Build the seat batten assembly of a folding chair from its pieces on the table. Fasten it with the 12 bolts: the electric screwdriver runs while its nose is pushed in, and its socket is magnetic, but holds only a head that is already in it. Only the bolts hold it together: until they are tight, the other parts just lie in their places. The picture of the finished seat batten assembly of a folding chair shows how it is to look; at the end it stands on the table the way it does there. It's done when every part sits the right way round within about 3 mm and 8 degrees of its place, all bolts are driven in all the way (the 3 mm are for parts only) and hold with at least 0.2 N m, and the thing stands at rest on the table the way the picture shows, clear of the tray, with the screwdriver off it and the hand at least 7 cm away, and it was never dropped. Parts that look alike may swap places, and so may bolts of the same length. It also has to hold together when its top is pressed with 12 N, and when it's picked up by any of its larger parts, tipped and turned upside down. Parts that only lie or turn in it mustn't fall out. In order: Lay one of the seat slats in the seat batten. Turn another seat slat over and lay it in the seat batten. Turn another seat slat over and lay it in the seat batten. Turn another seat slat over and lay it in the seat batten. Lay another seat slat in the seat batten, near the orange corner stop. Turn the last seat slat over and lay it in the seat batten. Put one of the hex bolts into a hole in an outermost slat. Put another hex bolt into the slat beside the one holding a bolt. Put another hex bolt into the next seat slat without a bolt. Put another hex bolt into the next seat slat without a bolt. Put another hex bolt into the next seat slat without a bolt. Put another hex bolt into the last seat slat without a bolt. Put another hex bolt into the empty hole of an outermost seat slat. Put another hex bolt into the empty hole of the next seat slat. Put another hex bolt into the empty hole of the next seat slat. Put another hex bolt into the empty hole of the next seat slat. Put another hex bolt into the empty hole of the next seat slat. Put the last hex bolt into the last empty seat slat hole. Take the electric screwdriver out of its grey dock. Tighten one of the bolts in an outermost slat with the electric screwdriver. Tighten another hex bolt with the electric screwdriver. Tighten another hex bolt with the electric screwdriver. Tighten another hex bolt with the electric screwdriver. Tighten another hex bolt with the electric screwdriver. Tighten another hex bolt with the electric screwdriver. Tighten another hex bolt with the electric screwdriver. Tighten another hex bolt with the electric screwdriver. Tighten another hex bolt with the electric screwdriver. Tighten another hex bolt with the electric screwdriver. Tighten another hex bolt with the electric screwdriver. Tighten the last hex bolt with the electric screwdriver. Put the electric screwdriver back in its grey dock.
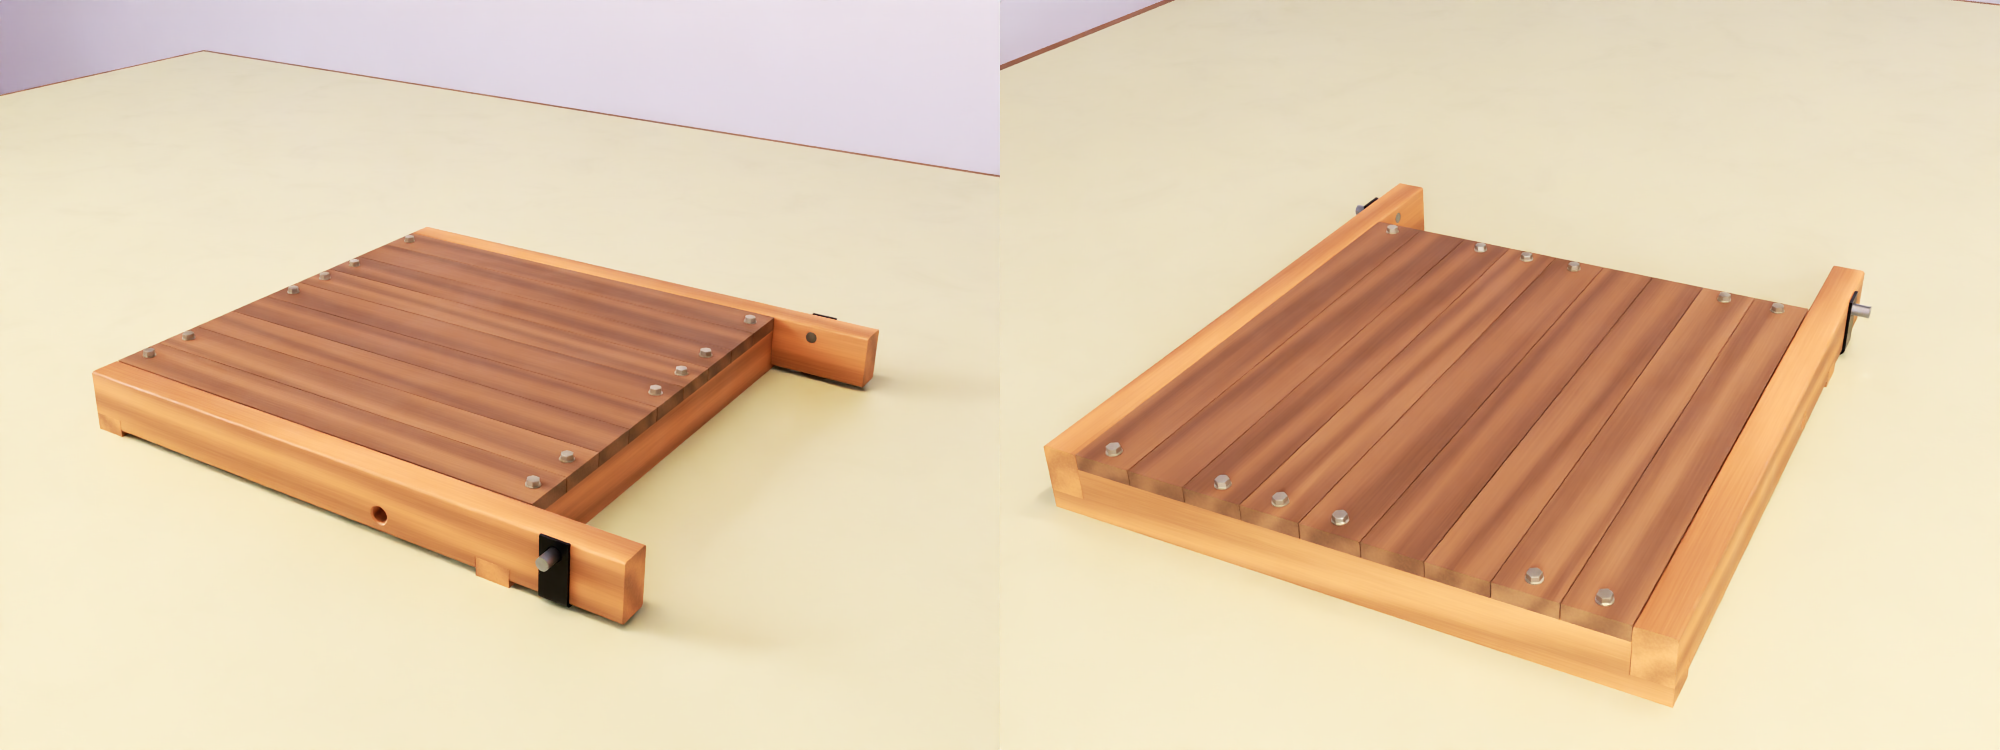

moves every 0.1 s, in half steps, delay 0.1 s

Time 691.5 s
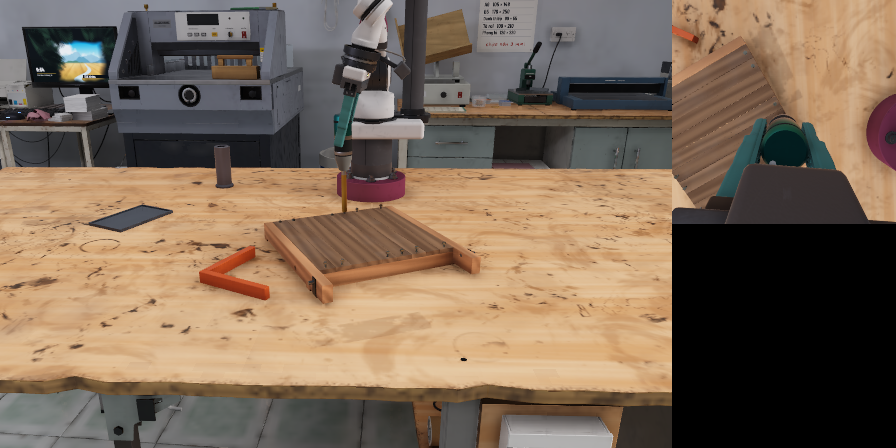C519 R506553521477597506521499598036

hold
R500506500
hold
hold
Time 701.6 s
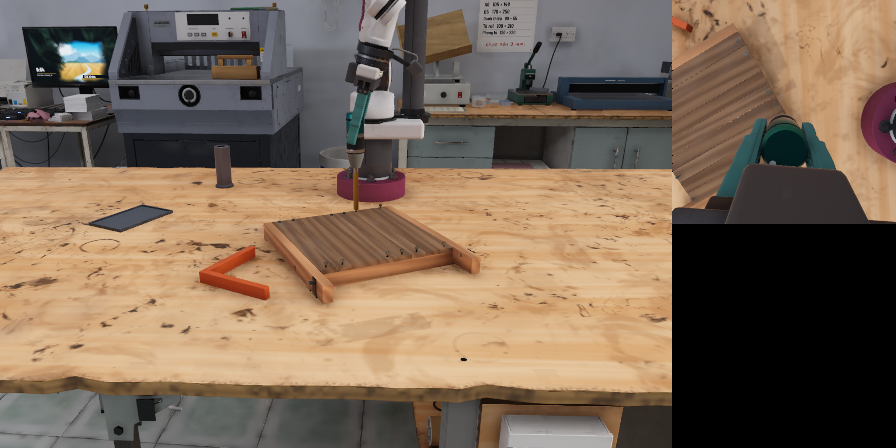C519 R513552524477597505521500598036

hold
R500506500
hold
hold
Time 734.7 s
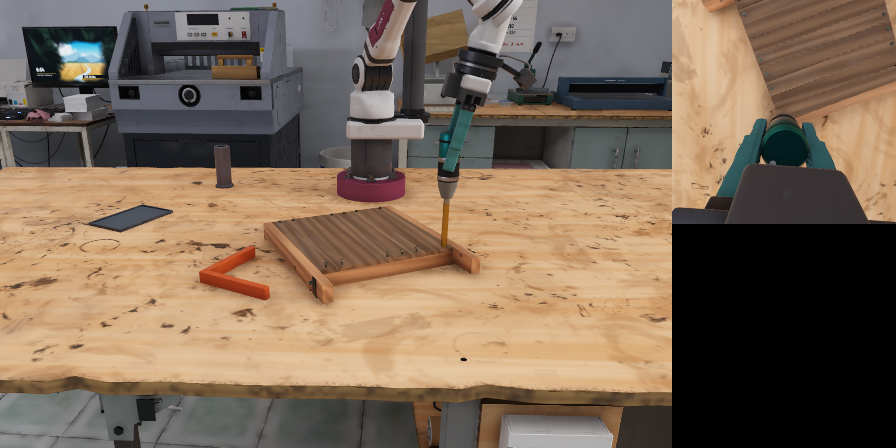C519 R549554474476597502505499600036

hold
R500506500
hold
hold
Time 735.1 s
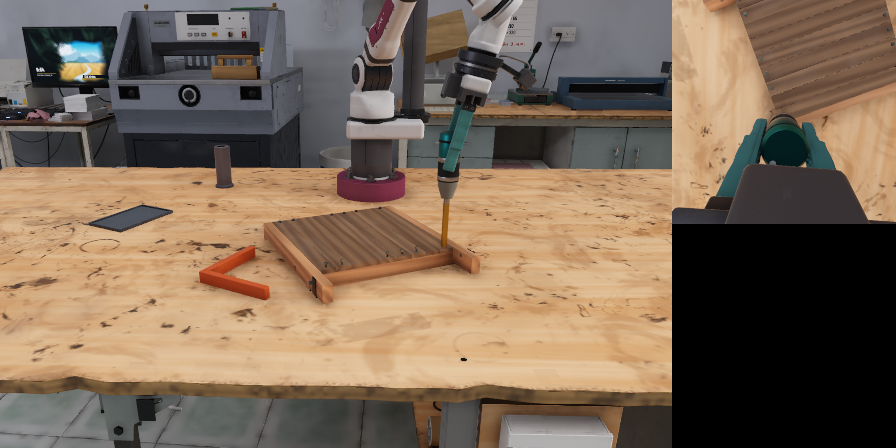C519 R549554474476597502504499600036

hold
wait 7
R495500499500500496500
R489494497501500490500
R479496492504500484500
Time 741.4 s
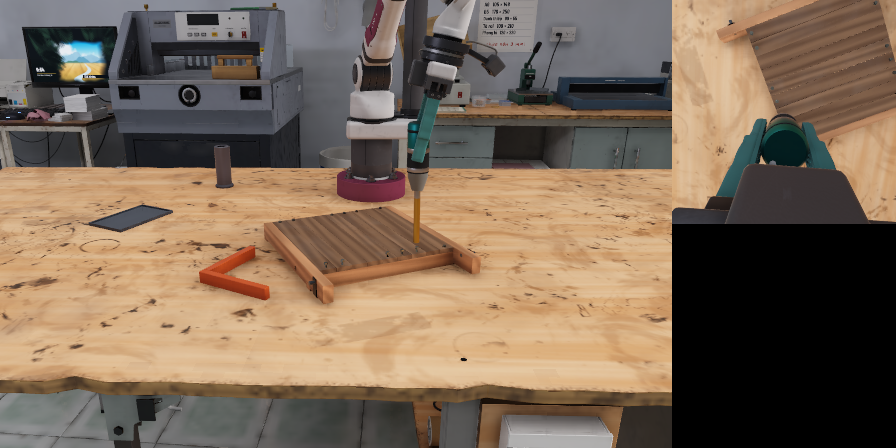C519 R536549469478598501505500600036

R500508500
R500508500
R500508500
R500506500
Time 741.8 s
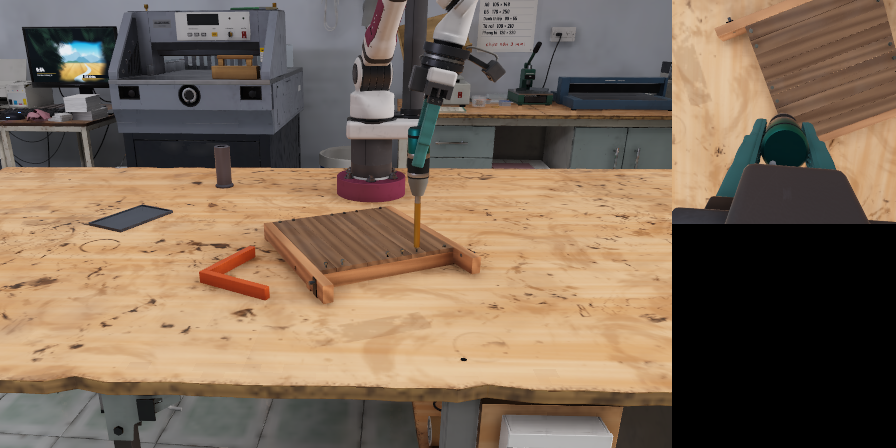C519 R536551468478598501505500600036

R500510500
R500510500
R500510500
R500510500
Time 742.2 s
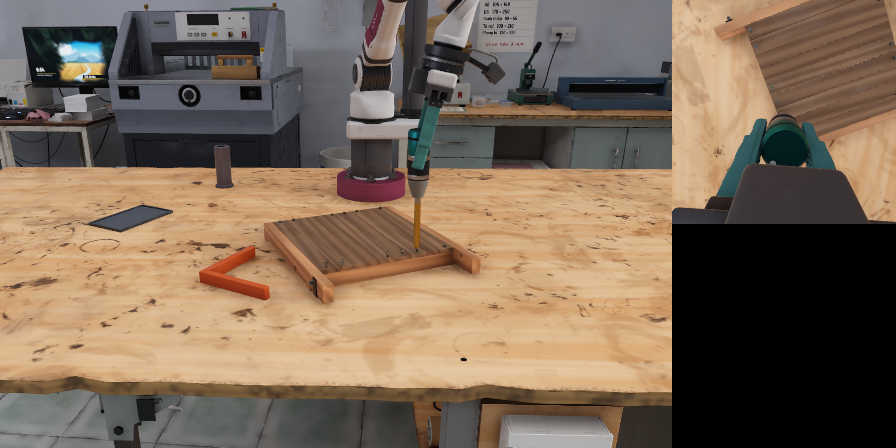C519 R536552468478598501505500600035

R501510502
R500508500
R500508500
hold
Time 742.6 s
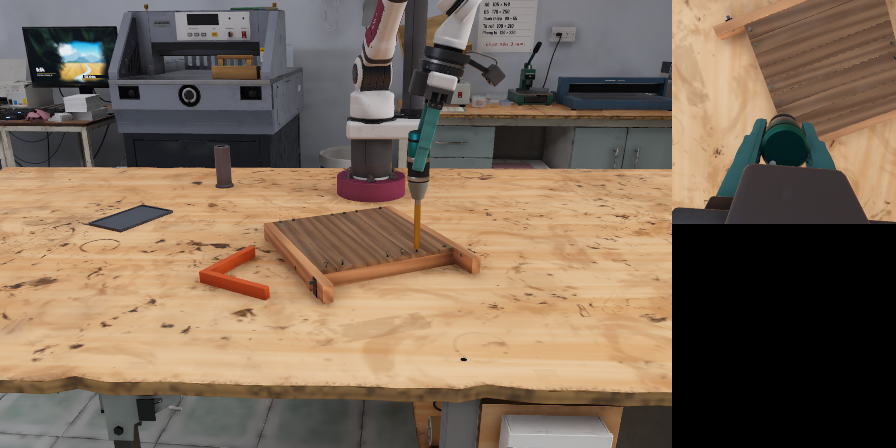C519 R536552468478598501505500600036

hold
R500508500
hold
hold
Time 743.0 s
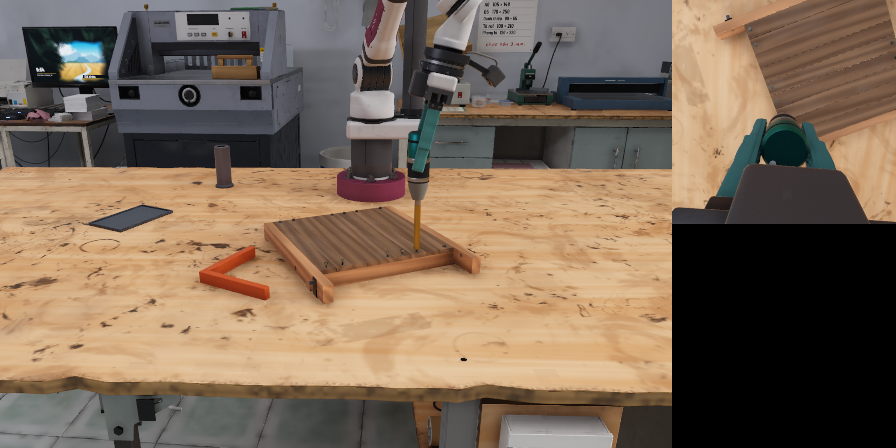C519 R536553468478598501505500600036

hold
hold
R500508500
hold
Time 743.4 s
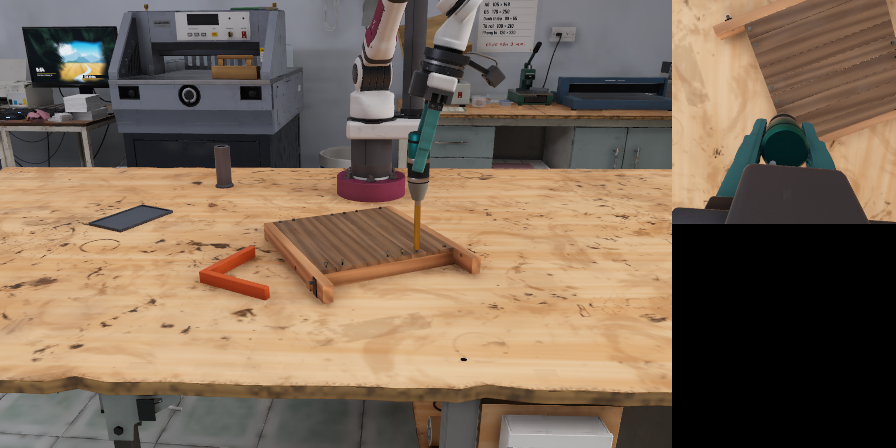C519 R536553468478598501505500600036

hold
hold
hold
R500508500
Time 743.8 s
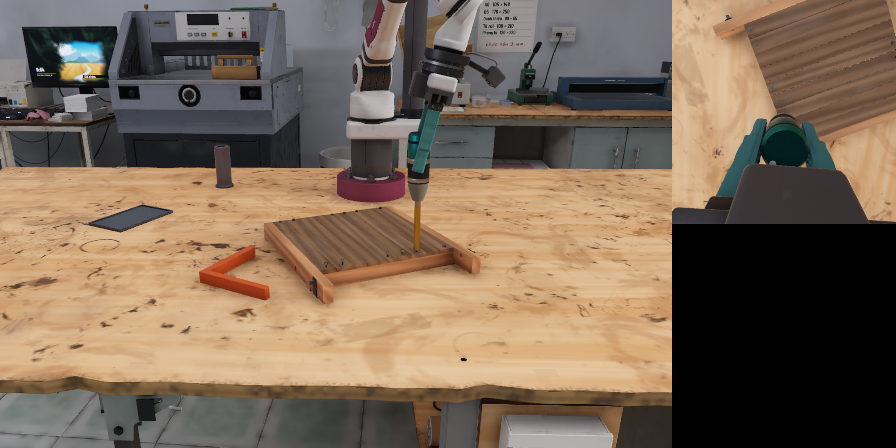C519 R536553468478598501505500600036

hold
hold
hold
hold
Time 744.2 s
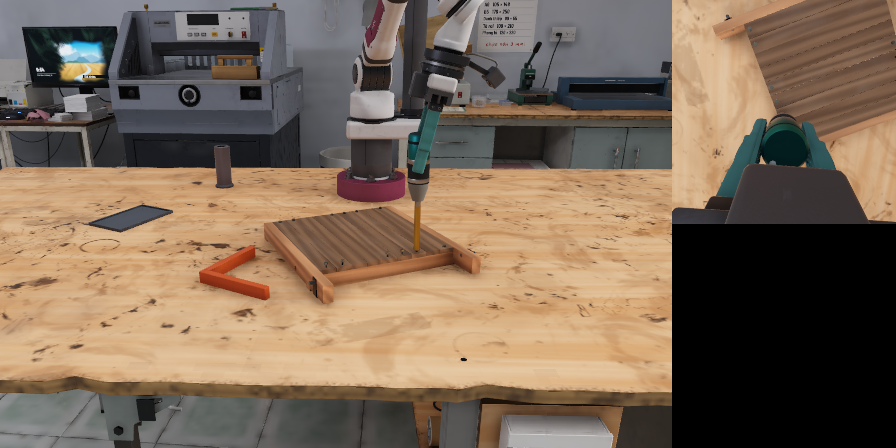C519 R536553468478598501505500600036

R500508500
hold
hold
hold
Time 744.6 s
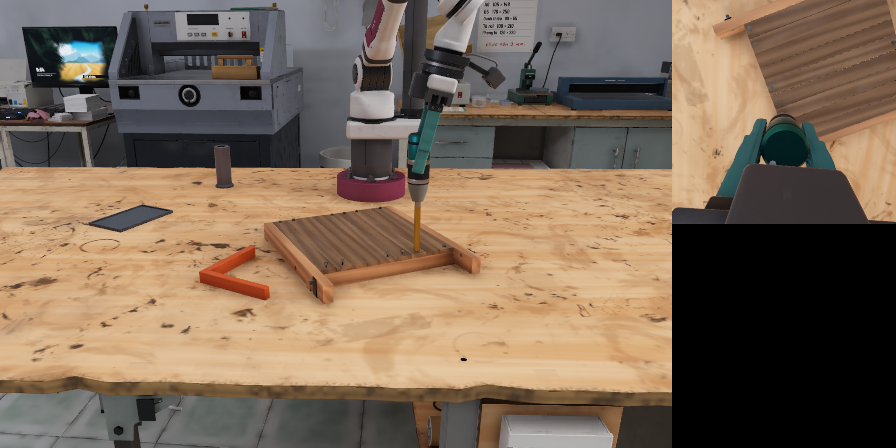C519 R536553468478598501505500600036

hold
R500508500
hold
hold
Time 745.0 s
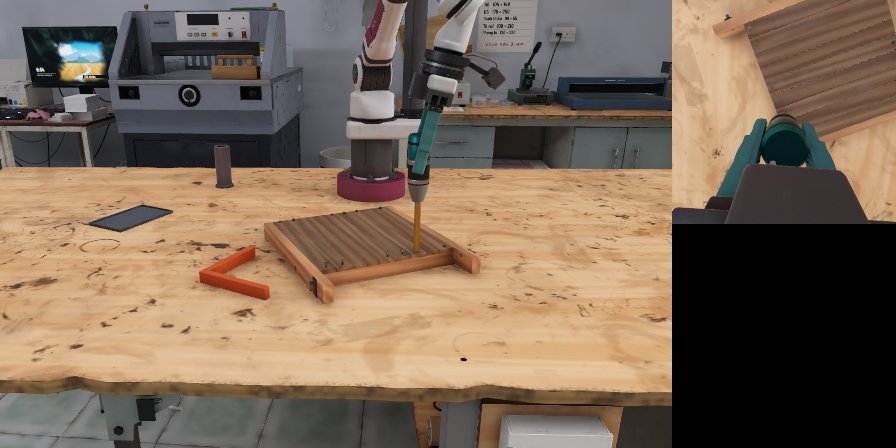C519 R536554468478598501505500600036

hold
R500508500
hold
hold
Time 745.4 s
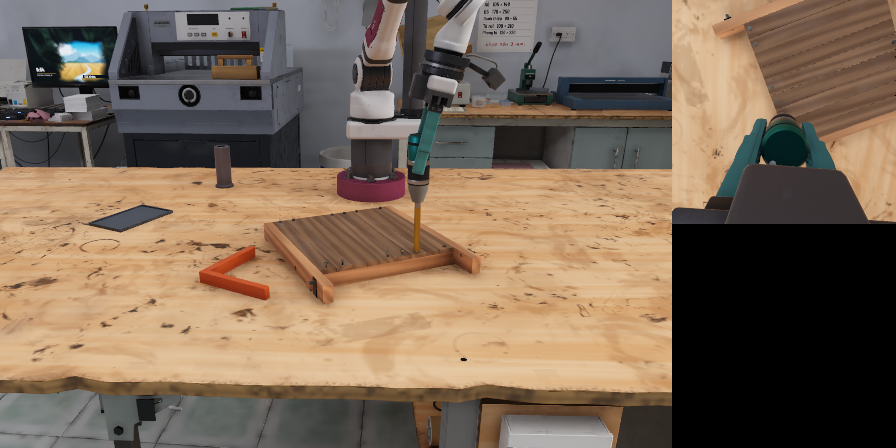C519 R536554468478598501505500600036

hold
R500508500
hold
hold
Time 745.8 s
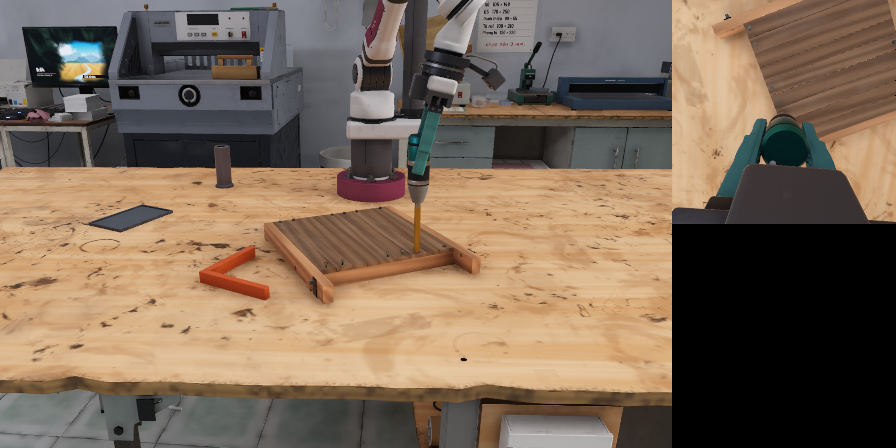C519 R536554468478598501505500600036

hold
hold
hold
hold
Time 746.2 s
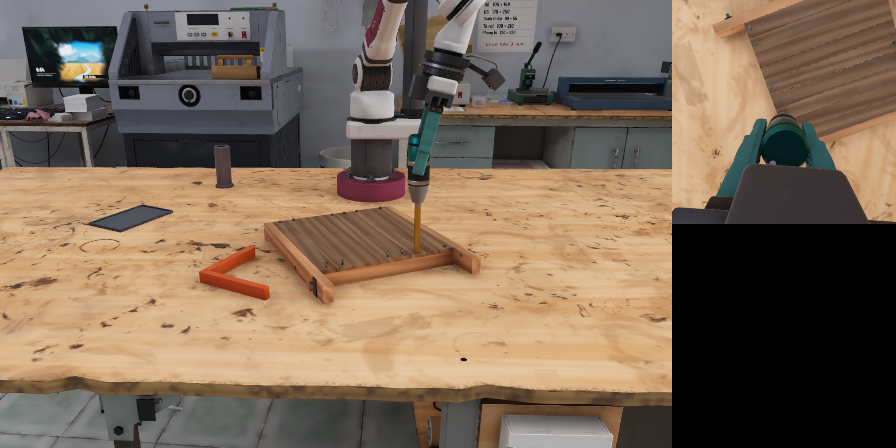C519 R536554468478598501504500600036

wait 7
R498504501
R496496500501500497500
R487494501498500489500
R474500504498500480500
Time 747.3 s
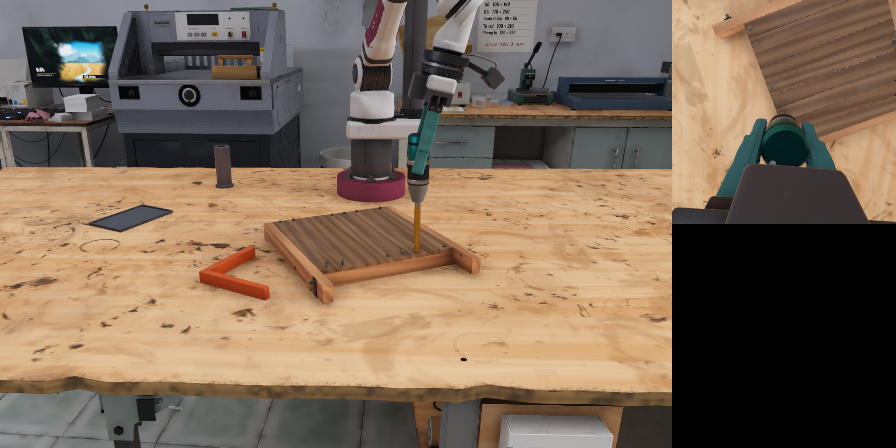C519 R536553468479598501504500600036

R467504503496500474500
R465504504496500474500
R464506505497500476500
R464508505497500476500
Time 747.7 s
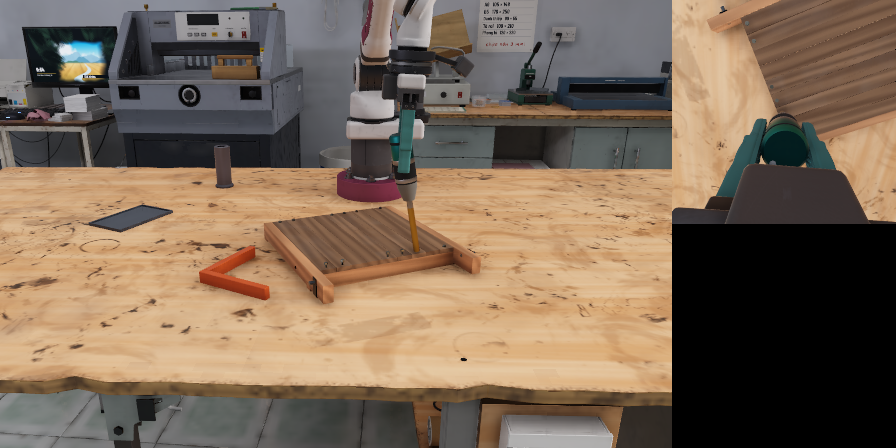C519 R530554469498600499504501600035

R465508504497502479500
R470508504498502480500
R476502503499500487500
R485490502499500494500
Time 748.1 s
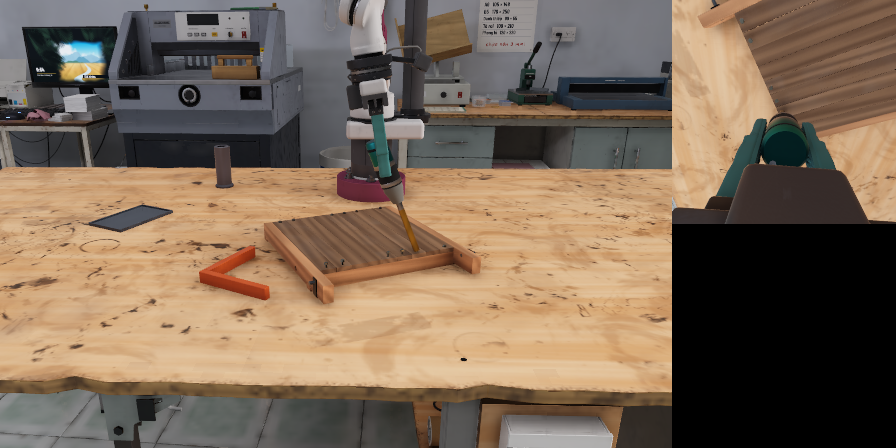C519 R523556470518598496505503600035

R495482499500500500500
R501478497501500506500
R508476493502500515500
R513476490503500524500
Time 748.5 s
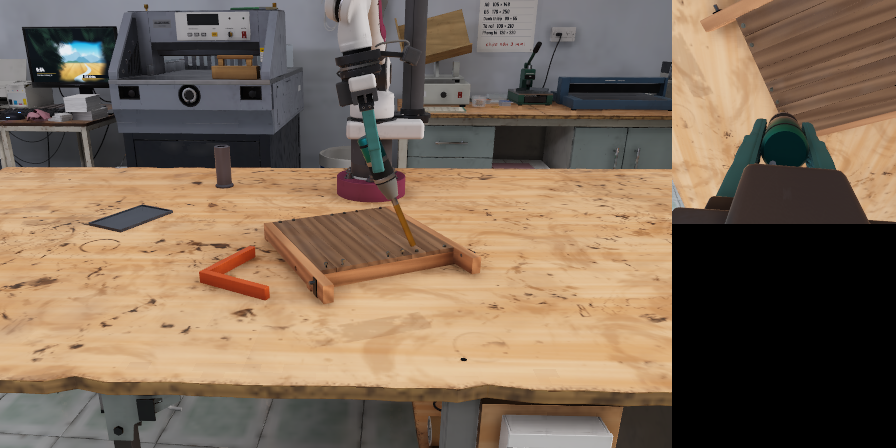C519 R521553470518598496505503600035

R516478488503500528500
R519484489504500530500
R522490489504500530500
R522496489504500530500
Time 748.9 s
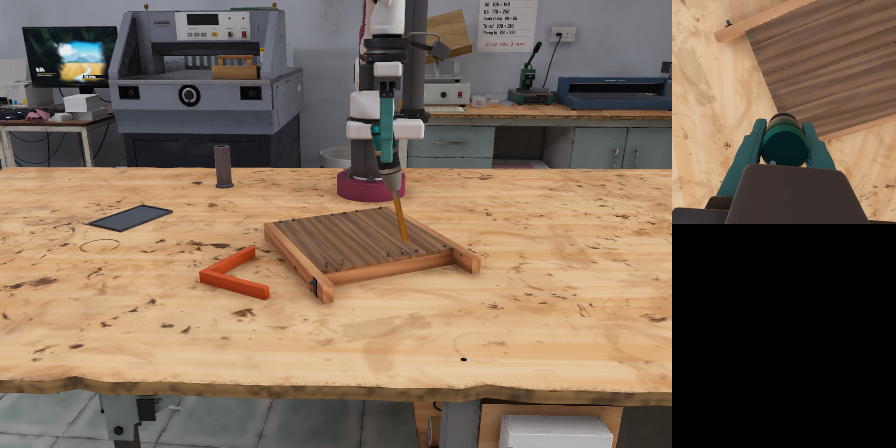C519 R525549468498600499505501600035

R518498491501500525500
R512500493500500516500
R507500496501500509500
hold
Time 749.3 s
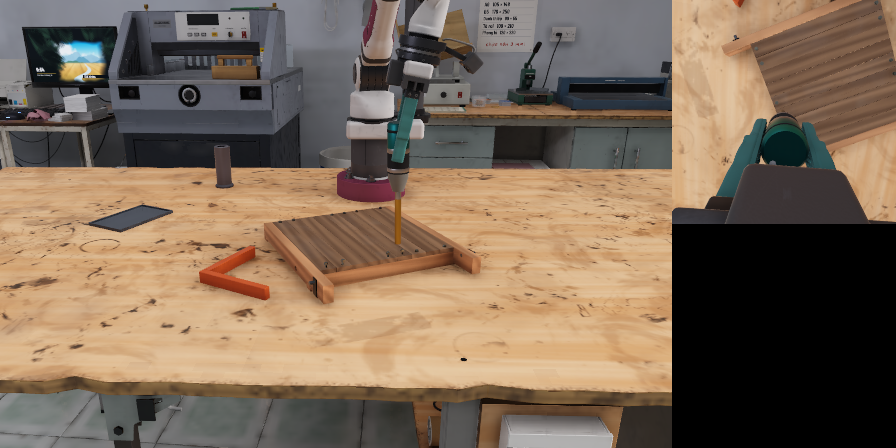C519 R528549466480598501505500600035

hold
hold
hold
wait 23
R504498500
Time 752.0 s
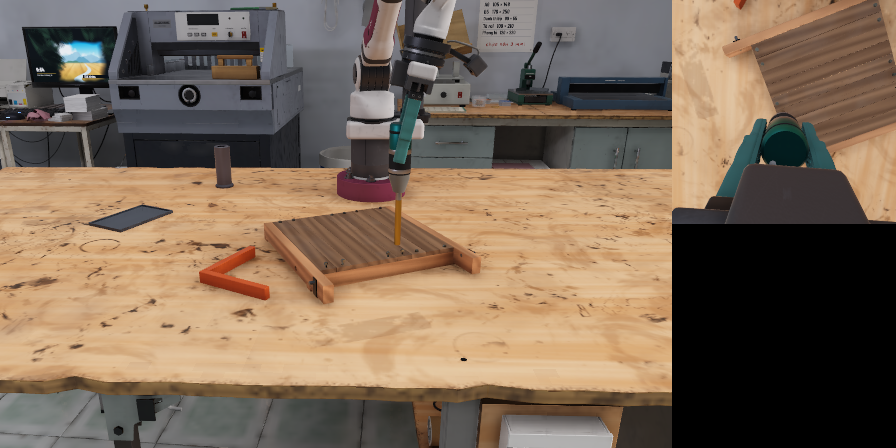C519 R529549466479598501505500600035

R509500499
R512502500
R510502501
R507504500
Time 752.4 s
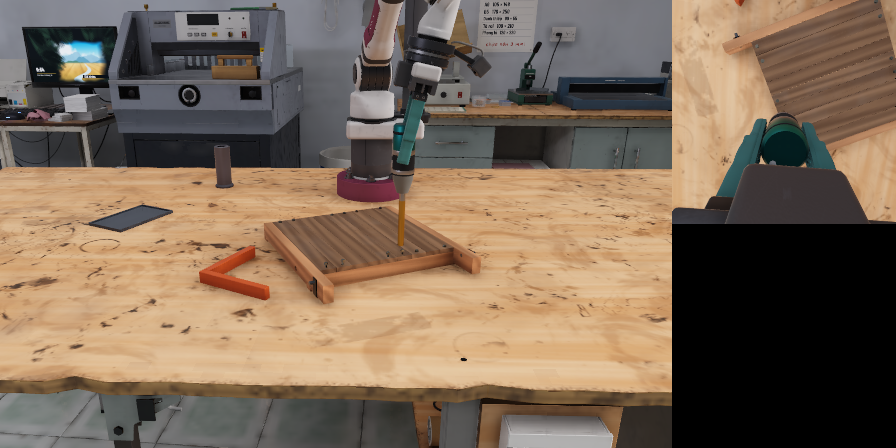C519 R530549466478598501505500600035

R503508501
R500510500
R500508500
R500506500
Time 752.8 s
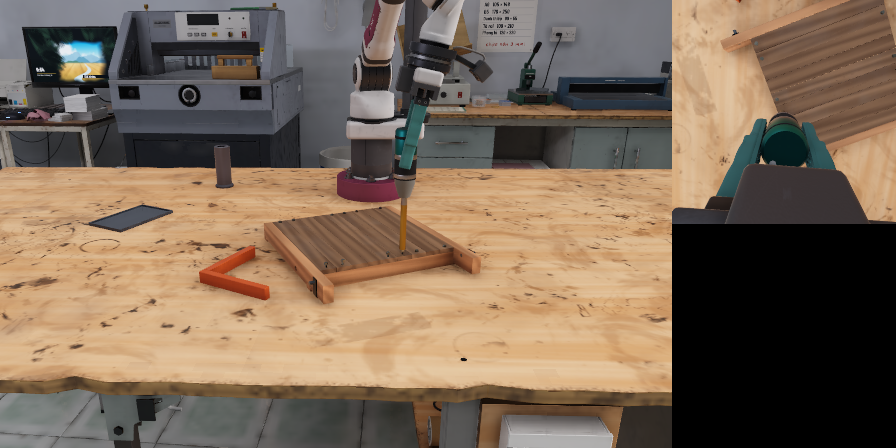C519 R531551466478598501505500600035

R500506500
R500506500
R500508500
R500510500
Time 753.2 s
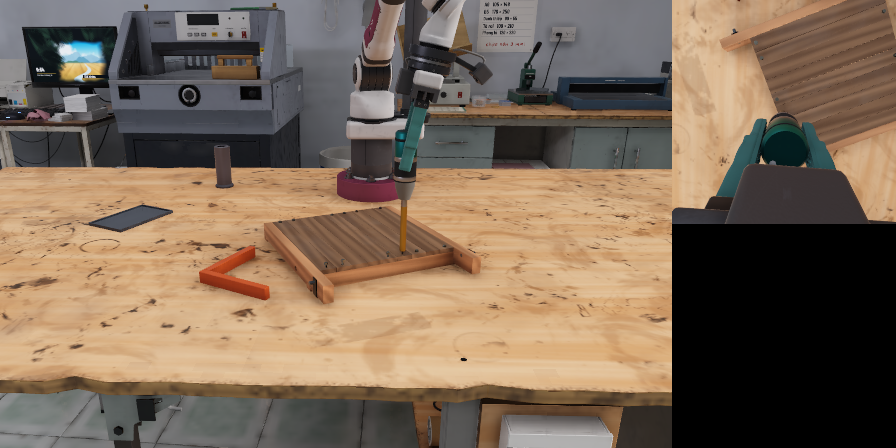C519 R531552466479598501505500600035

R500510500
R500510500
hold
hold
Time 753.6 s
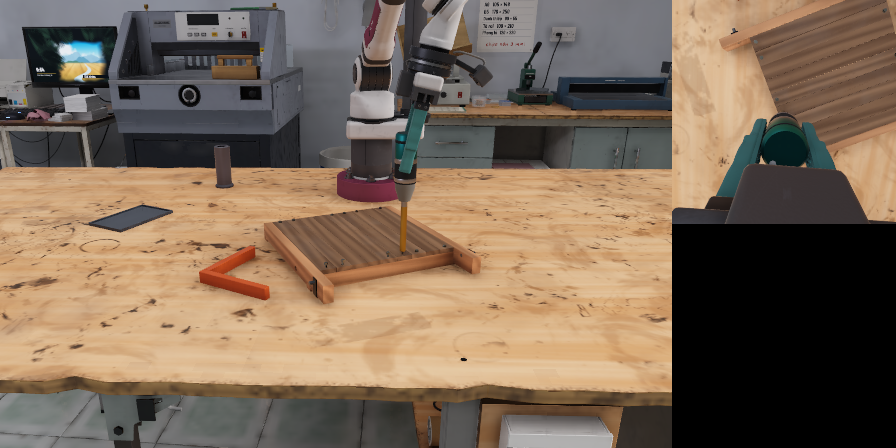C519 R531553466478598501505500600035

R500508500
hold
hold
R498508501
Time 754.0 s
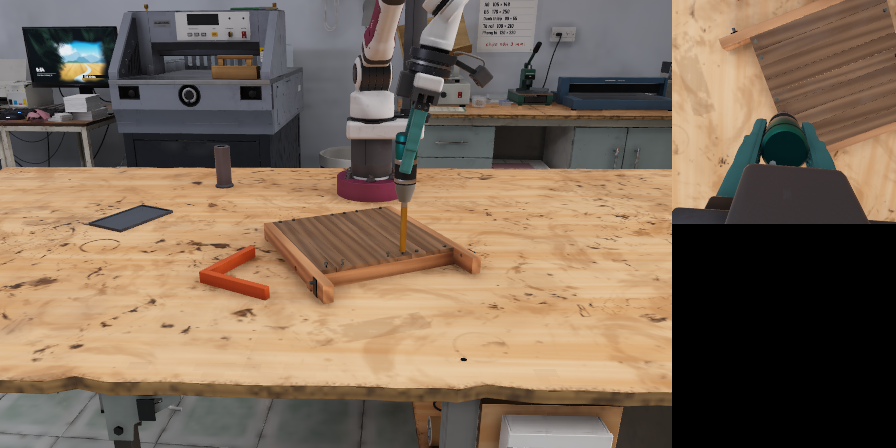C519 R531553466478598501505500600035

hold
R500508500
R500508500
hold
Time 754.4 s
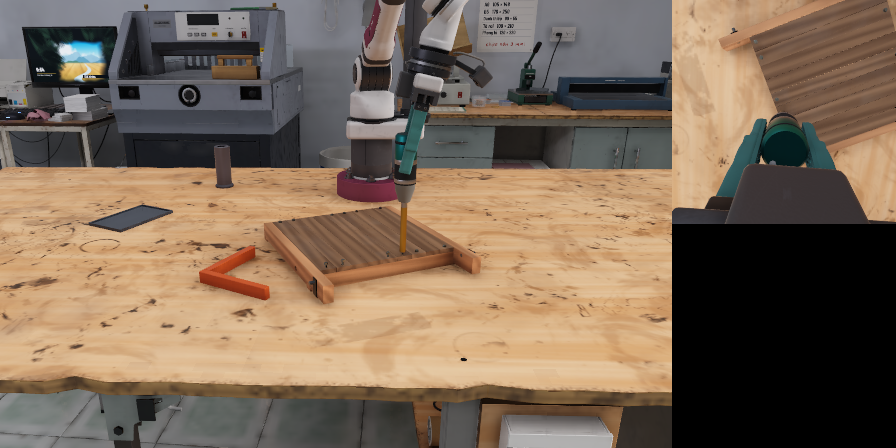C519 R531553466478598501505500600035

hold
R500508500
hold
hold
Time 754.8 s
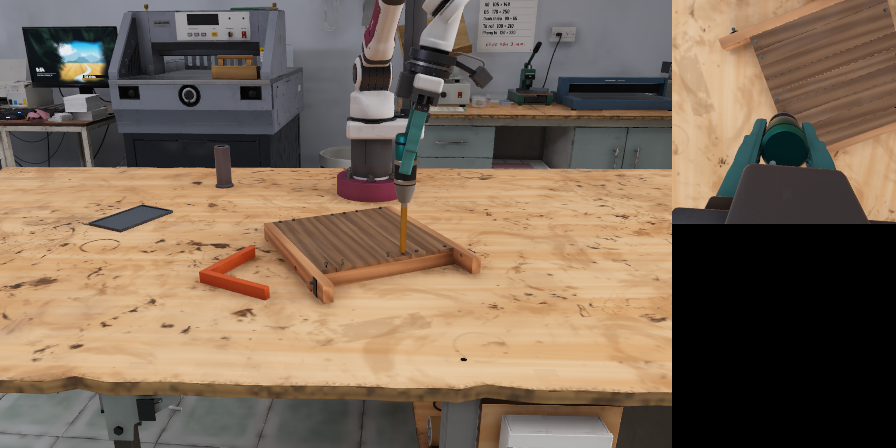C519 R531553466478598501505500600035

R498508501
hold
R500508500
R500508500
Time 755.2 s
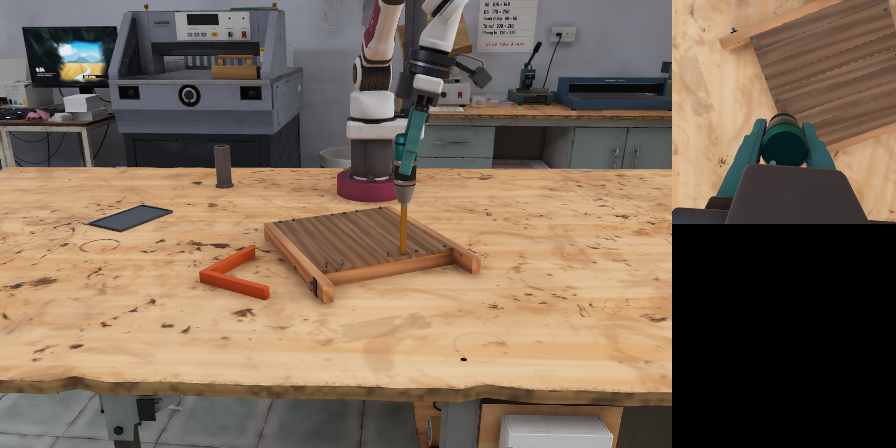C519 R531553466479598501505500600035

hold
hold
R498508501
hold
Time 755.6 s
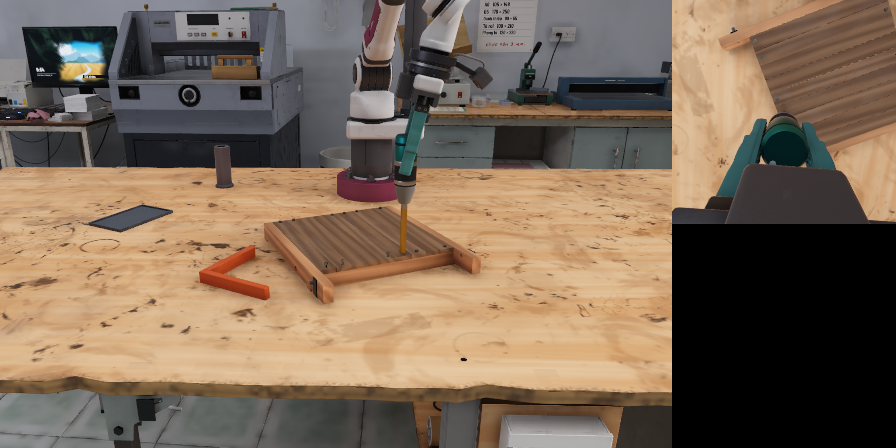C519 R531553466478598501505500600035

R500508500
hold
R500508500
hold
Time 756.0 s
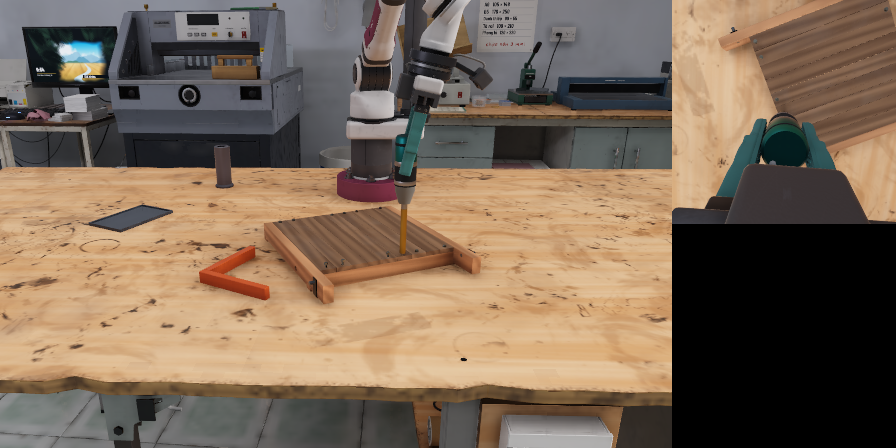C519 R531554466478598501505500600035

R498508501
hold
R500508500
R500508500
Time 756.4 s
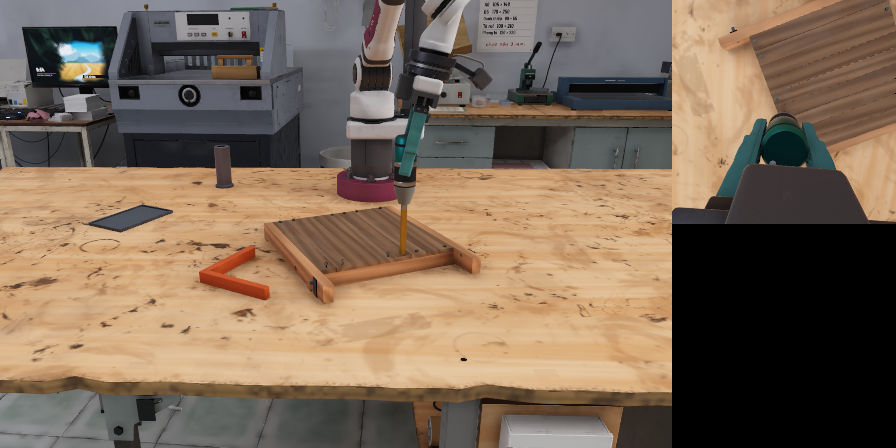C519 R531554466479598501505500600035

hold
R498508501
hold
R500508500
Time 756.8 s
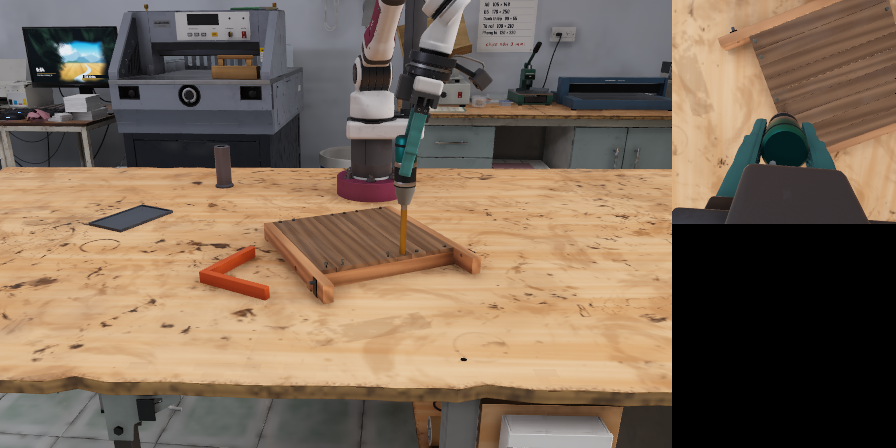C519 R531554466479598501505500600035

R500508500
hold
hold
hold
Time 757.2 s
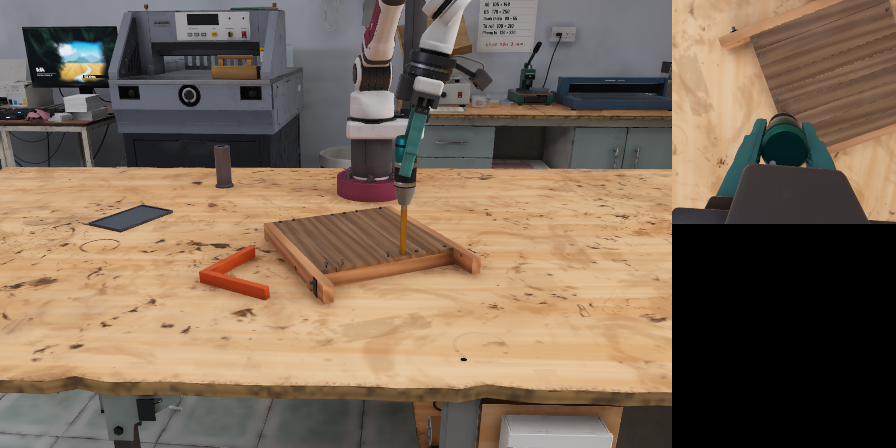C519 R531554466478598501504500600035

hold
hold
hold
hold
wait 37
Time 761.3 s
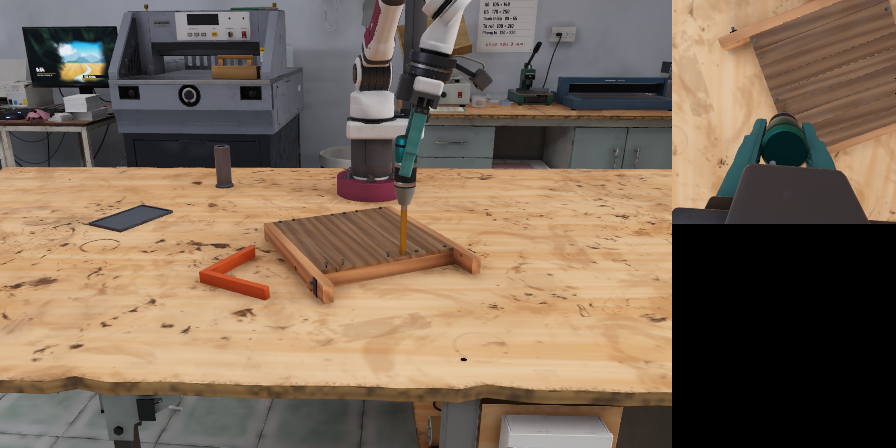C519 R531554466478598501505500600035

hold
R497506499499500498500
R493498500499500494500
R484494500499500487500
R473498502498500480500
R465504504496500474500
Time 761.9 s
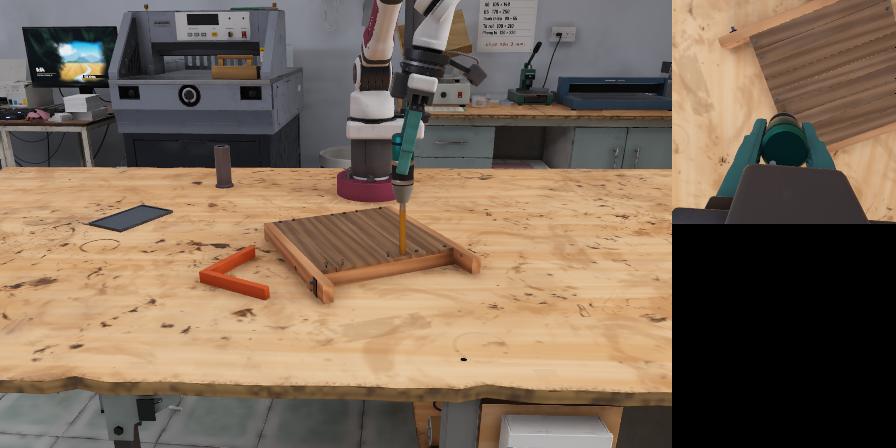C519 R529553466483599501505500600035

R464506505496500474500
R465506504497500476500
R465508504497500476500
R465508504496502477500
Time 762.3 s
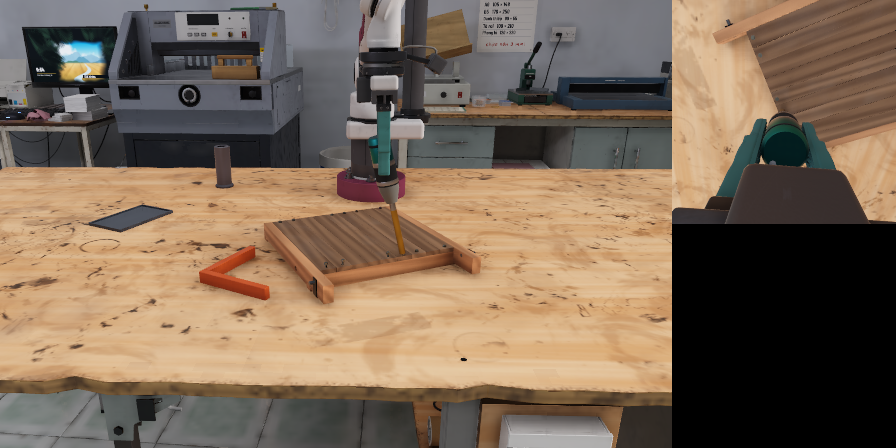C519 R522554467505600498504502600035

R468508505498502480500
R475502501498500485500
R484492500498500492500
R496482500500500500500
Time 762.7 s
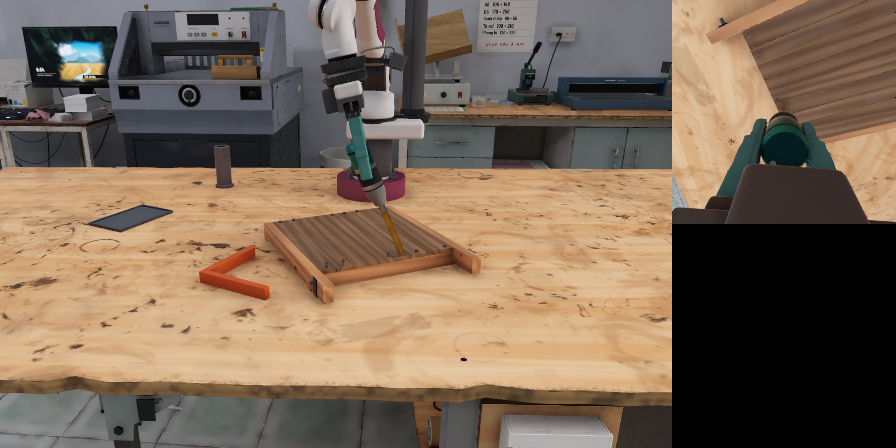C519 R516556467522598496506503600035

R501478497501500506500
R506476494502500515500
R512476493503500524500
R516478488503500528500
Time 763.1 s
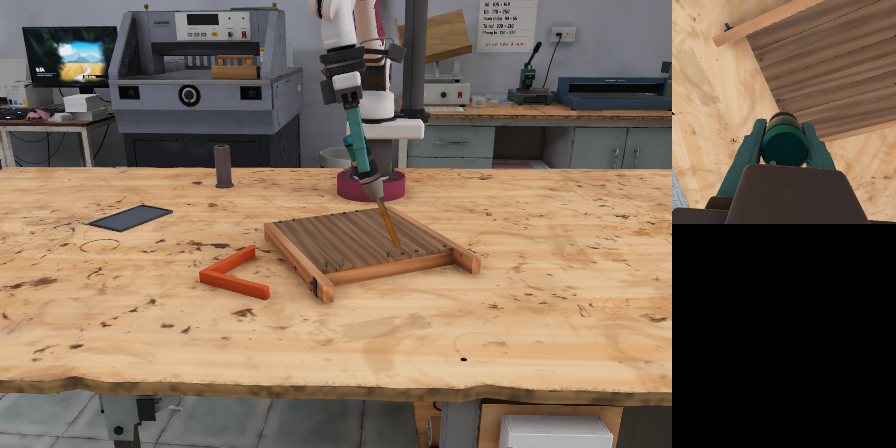C519 R516552467517598497505503600035

R519484489504500530500
R521490488504500530500
R522494489503500528500
R518498491503500524500
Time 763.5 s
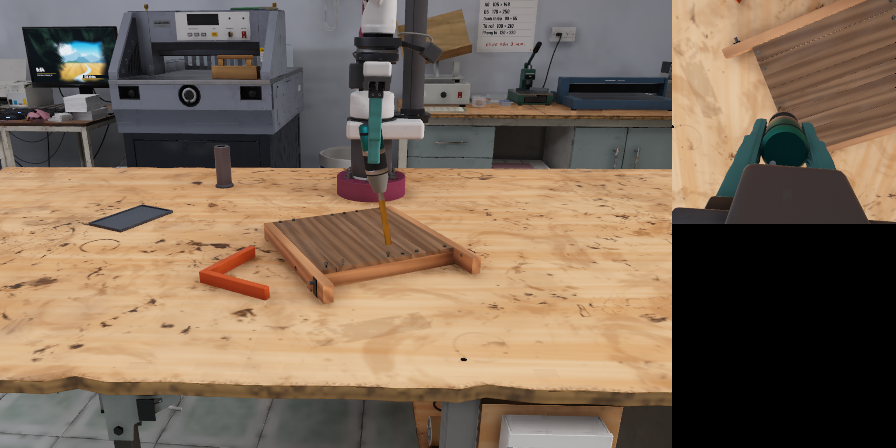C519 R519549465495600499505501600035

R513500495501498518500
R507500496500498512500
R503498498500500504500
R502498499
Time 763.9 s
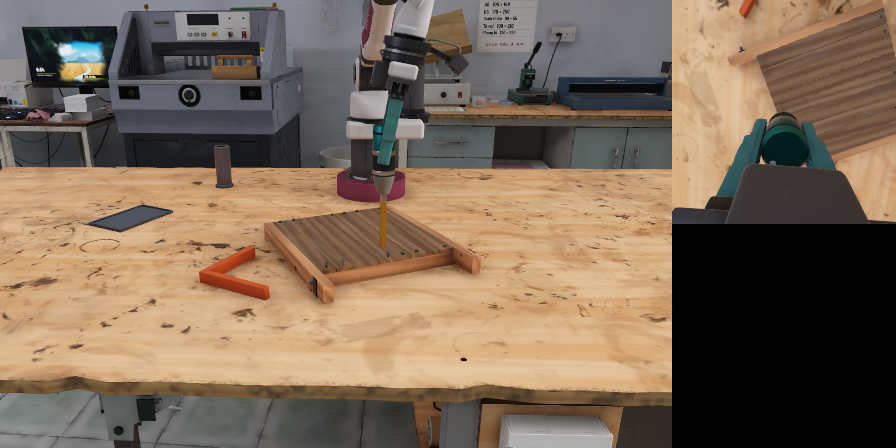C519 R522549463481598501504500600035

hold
hold
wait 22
R504500500
R509500499
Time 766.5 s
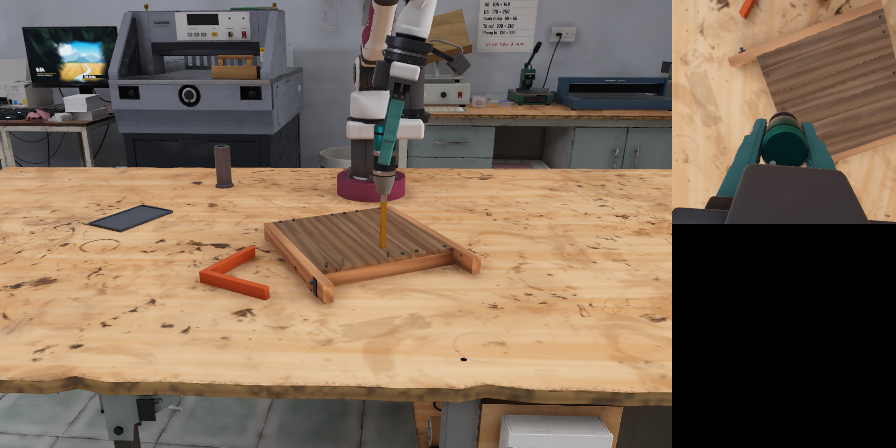C519 R523549463480598501504500600035

R512500500
R511502498
R506506499
R503508501
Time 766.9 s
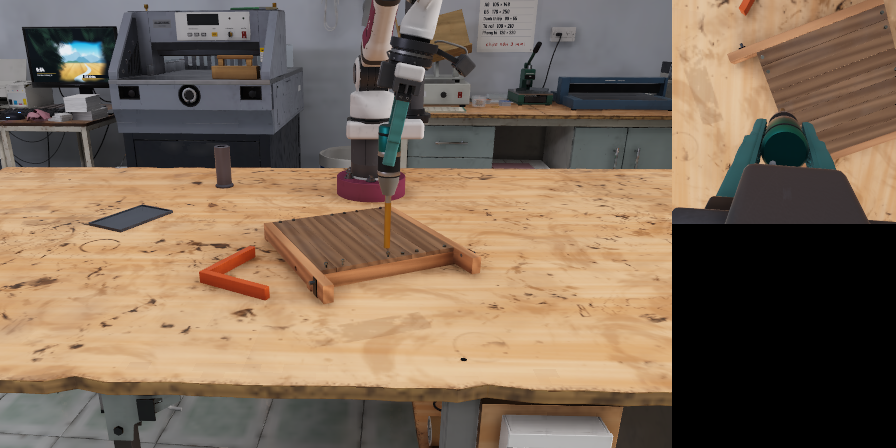C519 R524549463480598501504500600035

R501508502
R500506500
R499506498
R500506500
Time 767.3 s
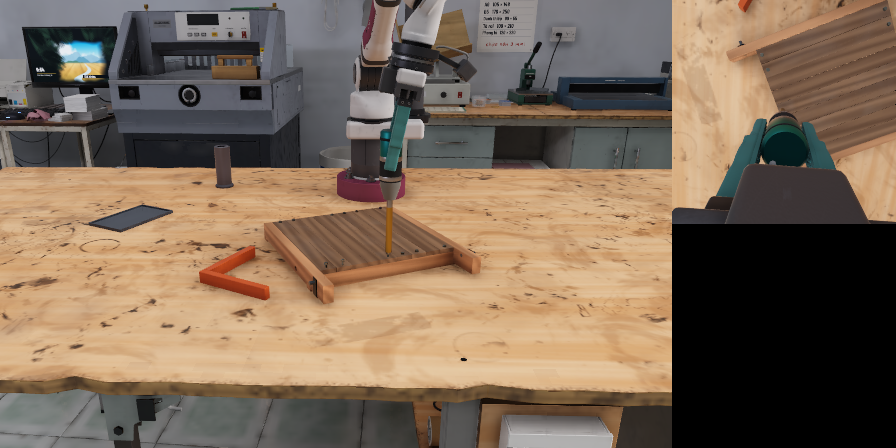C519 R525551463481598501504500600035

R500506500
R500508500
R500510500
R500510500
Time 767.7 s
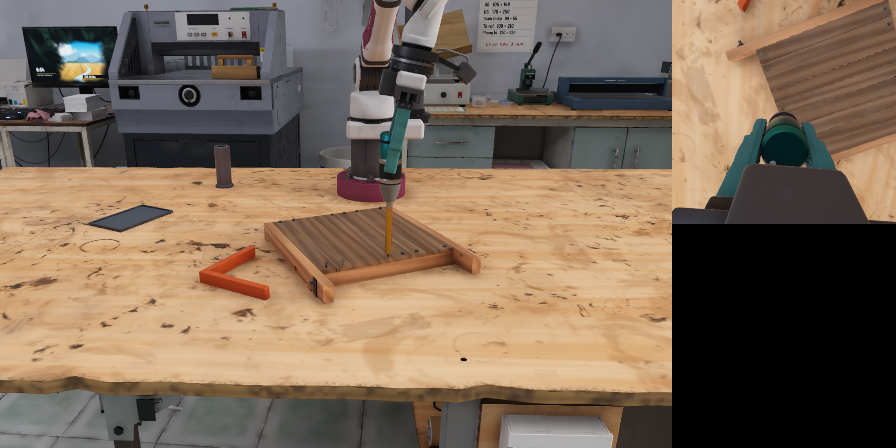C519 R525552463480598501504500600035

R500510500
R500510500
hold
hold
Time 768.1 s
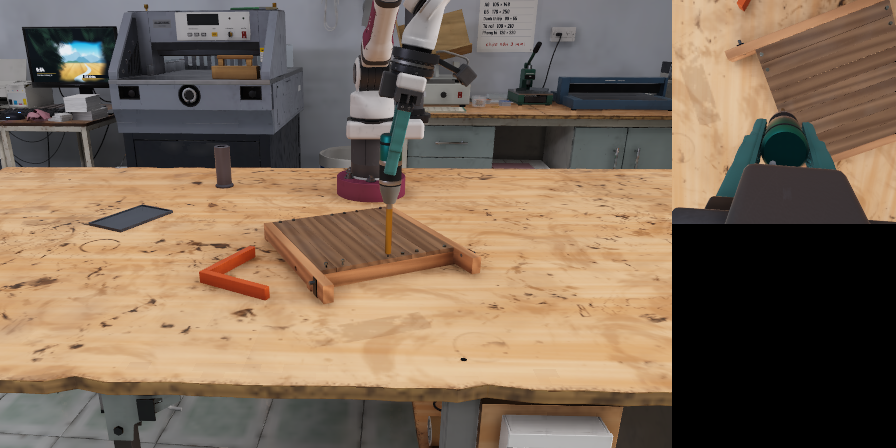C519 R525553463480598501504500600035

R500510500
hold
hold
hold
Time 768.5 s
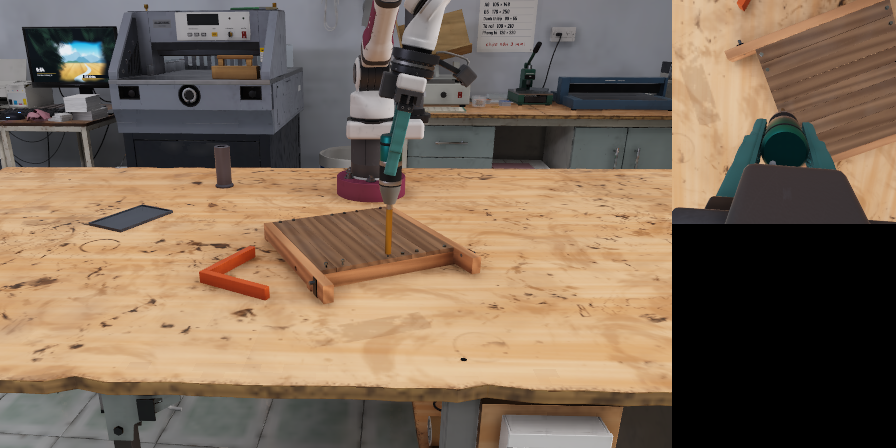C519 R525553463480598501504500600035

hold
hold
hold
R500510500
